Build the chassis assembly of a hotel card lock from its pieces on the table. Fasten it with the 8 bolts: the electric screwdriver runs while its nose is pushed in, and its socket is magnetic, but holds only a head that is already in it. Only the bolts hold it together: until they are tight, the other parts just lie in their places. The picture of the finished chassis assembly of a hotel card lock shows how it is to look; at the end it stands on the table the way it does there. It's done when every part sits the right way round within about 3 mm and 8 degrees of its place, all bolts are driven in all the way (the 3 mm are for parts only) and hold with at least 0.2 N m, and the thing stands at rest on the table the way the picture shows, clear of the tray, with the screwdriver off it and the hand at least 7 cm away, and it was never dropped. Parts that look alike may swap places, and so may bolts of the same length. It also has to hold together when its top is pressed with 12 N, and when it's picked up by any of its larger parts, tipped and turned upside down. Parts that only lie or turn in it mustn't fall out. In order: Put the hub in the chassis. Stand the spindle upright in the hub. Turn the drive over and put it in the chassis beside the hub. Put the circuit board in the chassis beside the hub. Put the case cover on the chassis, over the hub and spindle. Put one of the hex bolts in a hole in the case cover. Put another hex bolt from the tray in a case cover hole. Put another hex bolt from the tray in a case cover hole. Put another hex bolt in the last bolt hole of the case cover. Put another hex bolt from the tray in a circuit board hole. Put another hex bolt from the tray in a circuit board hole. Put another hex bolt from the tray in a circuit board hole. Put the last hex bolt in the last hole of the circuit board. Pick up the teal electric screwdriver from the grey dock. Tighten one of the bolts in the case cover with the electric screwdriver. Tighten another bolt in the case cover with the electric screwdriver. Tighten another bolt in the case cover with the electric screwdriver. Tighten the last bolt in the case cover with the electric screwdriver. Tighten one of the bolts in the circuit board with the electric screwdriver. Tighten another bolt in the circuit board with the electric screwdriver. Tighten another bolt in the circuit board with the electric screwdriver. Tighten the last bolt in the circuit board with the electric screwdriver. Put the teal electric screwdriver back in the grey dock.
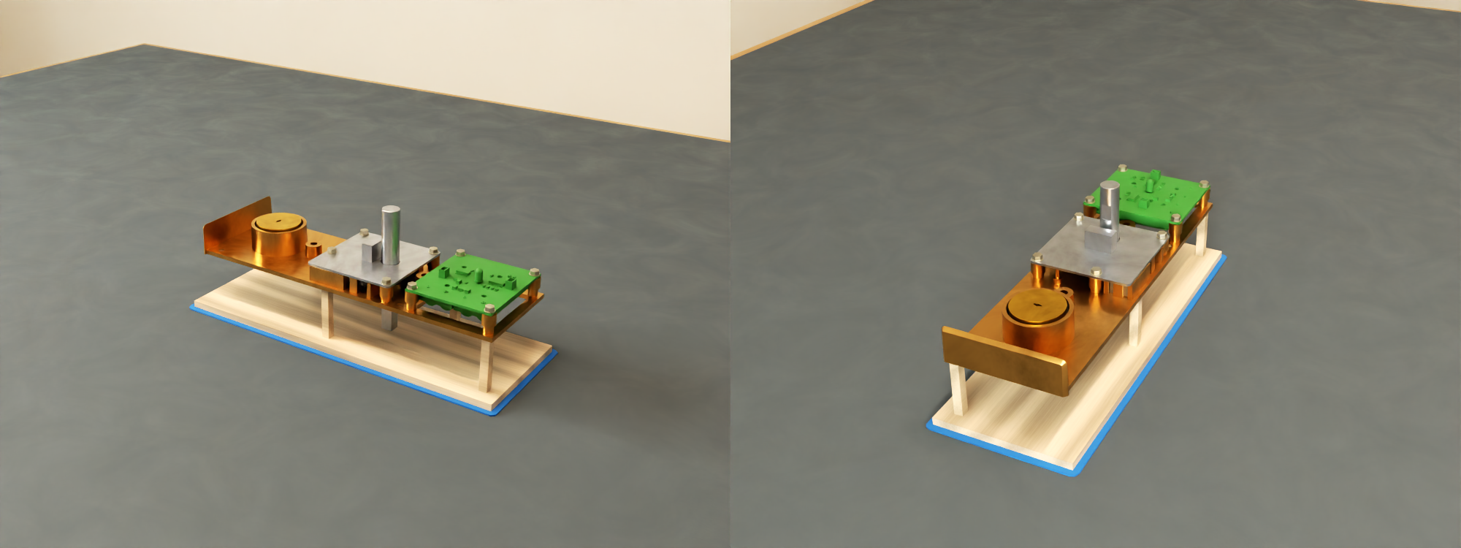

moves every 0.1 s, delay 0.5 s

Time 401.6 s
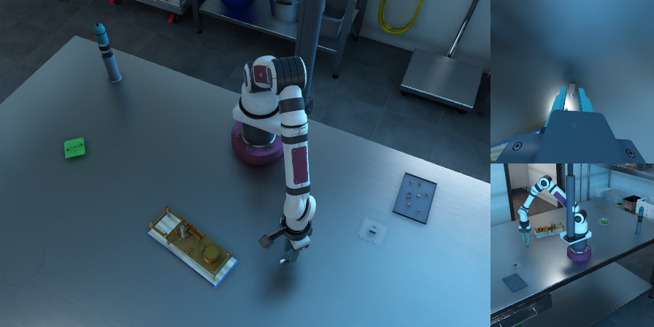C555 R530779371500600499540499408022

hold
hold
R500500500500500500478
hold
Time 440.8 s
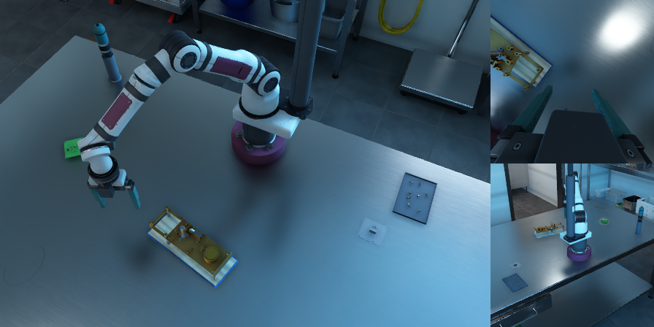C555 R415762399499600500401499514080

R462511546501524501500
R463511547501525501500
R464510550500525501500
R466510552500524501500
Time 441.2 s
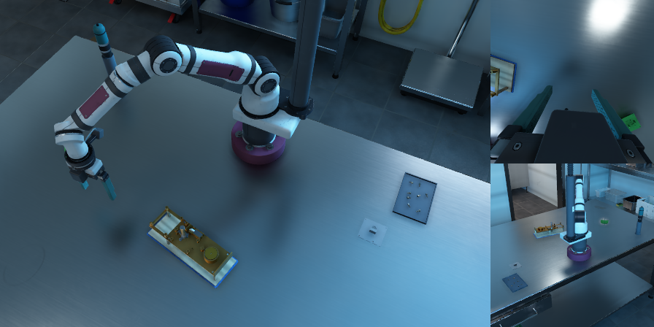C555 R397767414499600500412499548080

R470510551501524501500
R474510549501523501500
R479509544501519501500
R485508535501515501500
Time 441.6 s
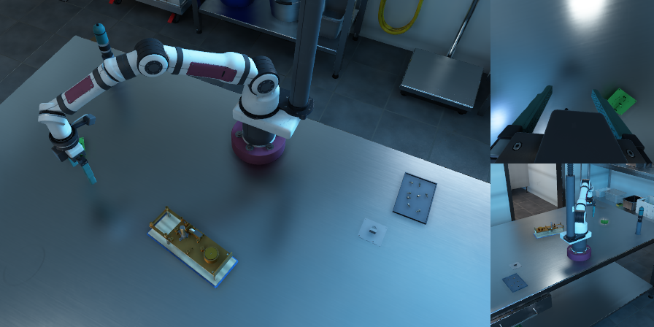C555 R381771433500600501435499576080

R490506524501510501500
R493504514500506501500
R496501507
hold
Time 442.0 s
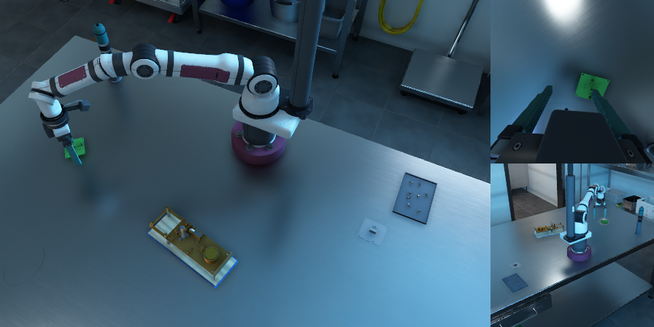C555 R370775454500600501464499593080

hold
hold
hold
hold
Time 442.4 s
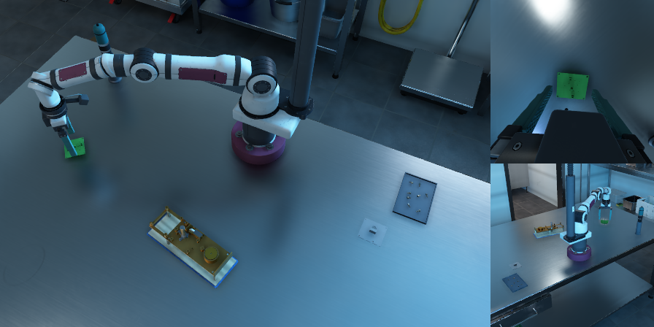C555 R367776460500600501471499596080

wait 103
R500501500
R500503499
R500506499
R500508498501501500500
R500509498
R500510498
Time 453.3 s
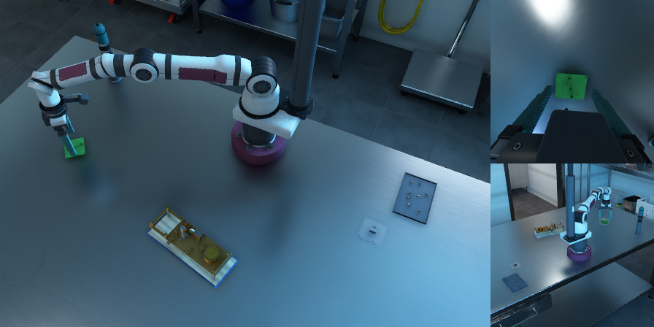C555 R367776460500600501471499596080

R500509499
R500505500
R500502501
hold
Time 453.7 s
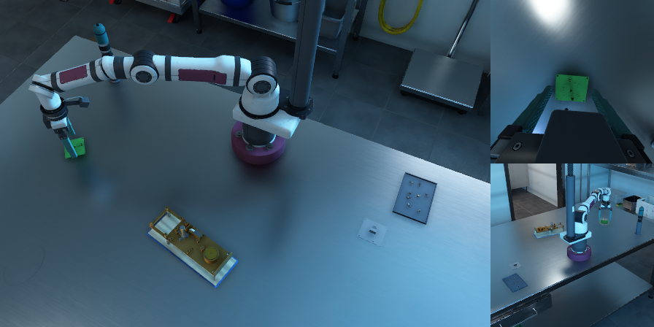C555 R367779459500600502472498596080

hold
R500500500500500500460
R500500500500500500460
R500500500500500500460
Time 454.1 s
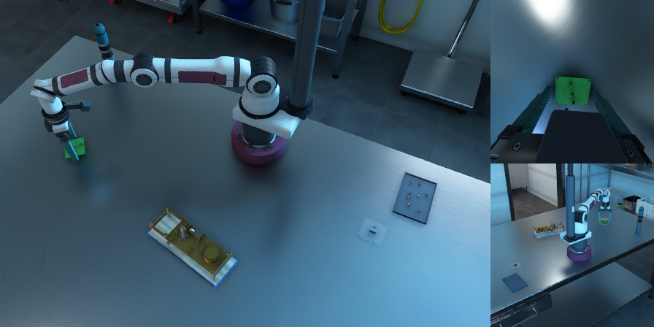C555 R367781459500600502472498596080

R500500500500500500460
R500500500500500500490
R500500500500500500490
R500500500500500500490
hold
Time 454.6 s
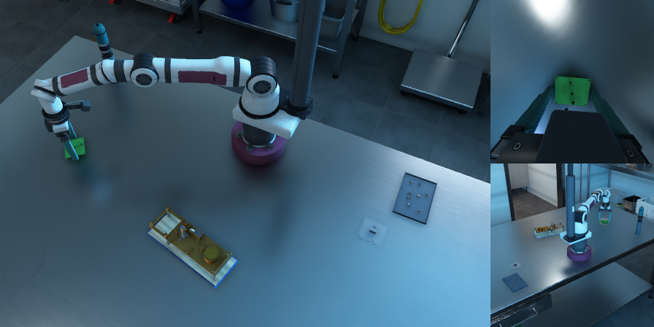C555 R367781459500600502472498596067

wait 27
R500499500
R500497499500499500500
R502493495500497500500
R504490490500495500500
R509488481500490500500
R514488472500485500500
R520489462500479499500
R524490457500475499500
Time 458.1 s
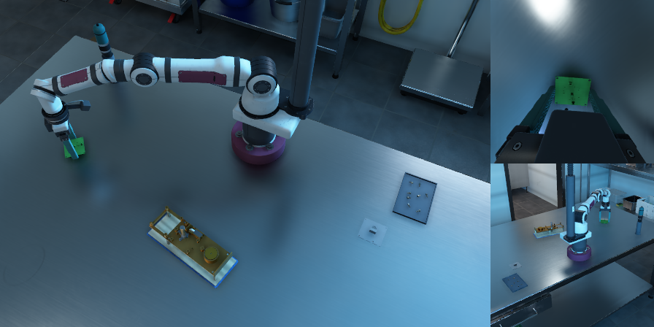C555 R368780458499600502469498595067

R528490455500472499500
R531491454499471499500
R533491454499471499500
R534490455500471499500
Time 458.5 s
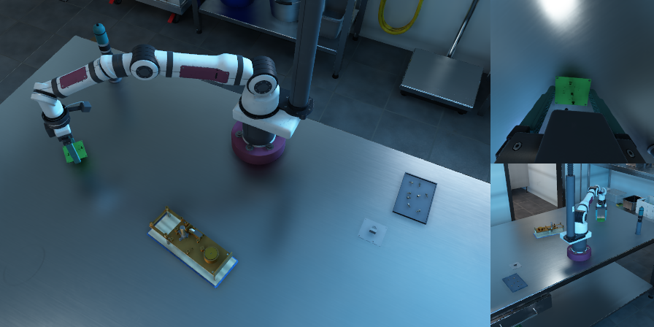C555 R373776447499600502451497587067

R536490458500470499500
R538491460500470499500
R539492464499470498500
R539492468499471498500
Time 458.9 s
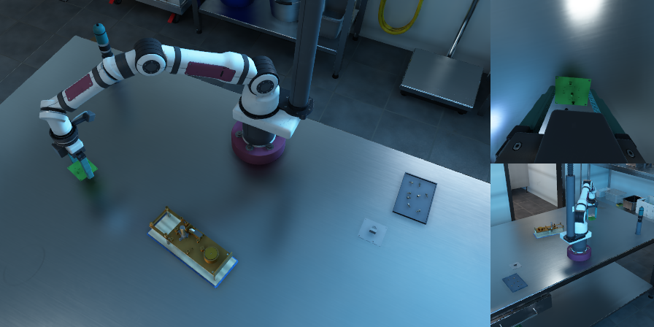C555 R388771426498600502417497556067

R541492470500471499500
R542491471500470499500
R543491473500470499500
R543492476500470499500
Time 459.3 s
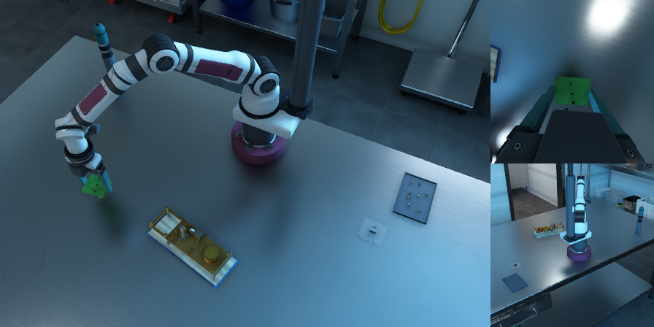C555 R404768411498600501401498517067

R544492478500470499500
R544491480500471498500
R542493484500473498500
R538497487500475499500
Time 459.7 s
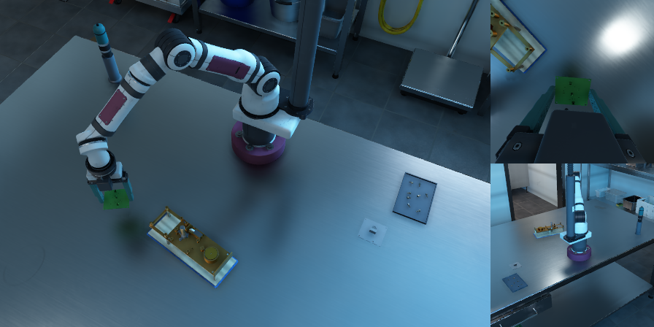C555 R422764400497600500403497475067

R531502490500479499500
R524506493500483499500
R517508495500488499500
R512508497500492499500
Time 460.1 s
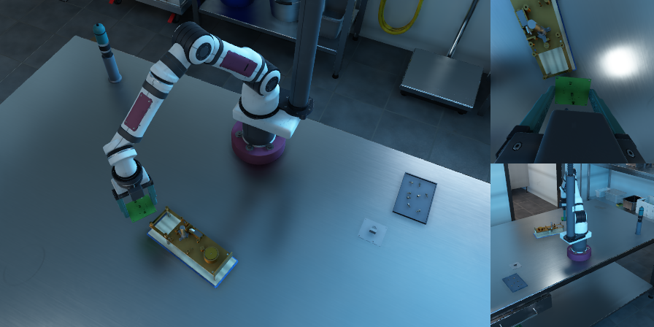C555 R439761394498600500421498439067

R506507499
R502506500499499500500
hold
R500501499
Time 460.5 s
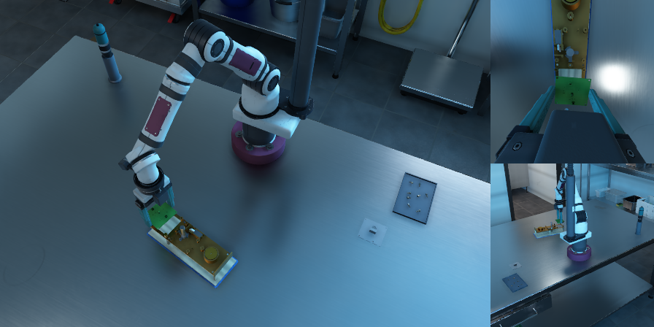C555 R448763392498600499435498424067

hold
R500500500
hold
hold
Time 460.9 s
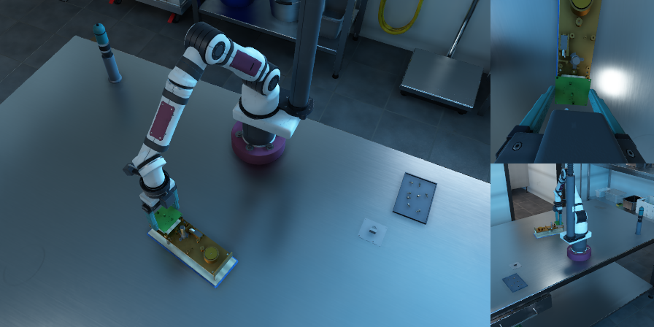C555 R450766391499600499438498421067

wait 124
R499501500501500501500
R498503501502500503500
R499503501504500505500
R499503501506501506500
R499503501505501505500
R500503500504501503500
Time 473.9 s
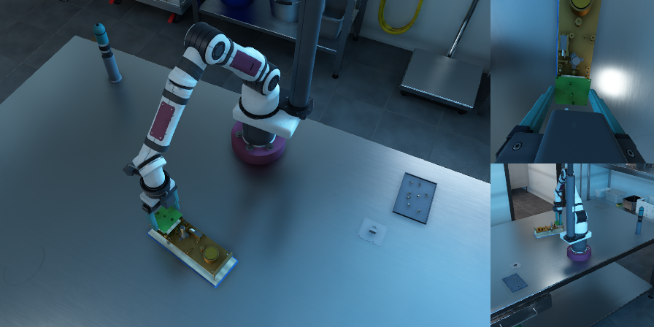C555 R449766391498600499438498422067

R500503500
hold
R500502499
R501502498501500500500
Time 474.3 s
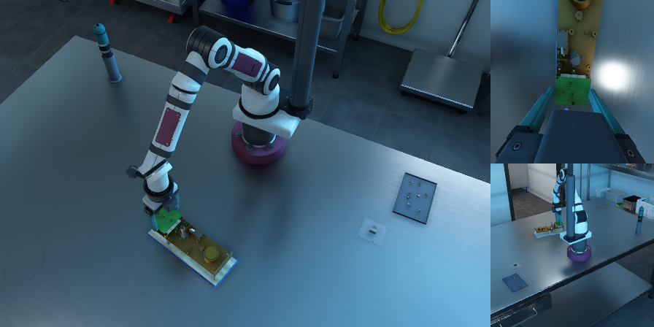C555 R449767392490599506437499422067

R502501498501500499500
R502500499499500499500
R502500499498500497500
R502500499497500496500
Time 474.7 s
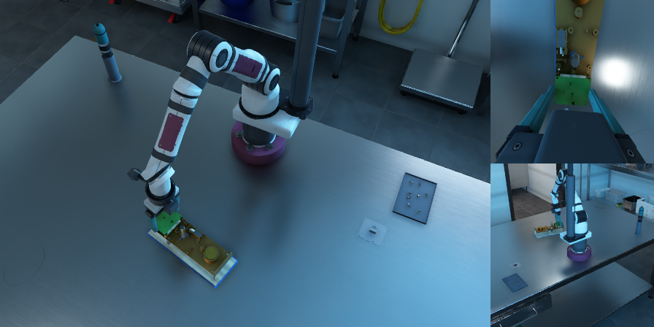C555 R449768391490599508437500422067

R500500499497499496500
R500500499497498498500
R500500499497497499500
R501500499495498499500
